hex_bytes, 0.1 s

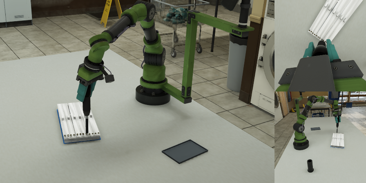R -177 588 1314, -27 95 16, 49 0 87, 37. Camera 1538, 1 40 92, 100 -3 0

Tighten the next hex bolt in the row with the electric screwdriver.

8037FB801800800800FFF
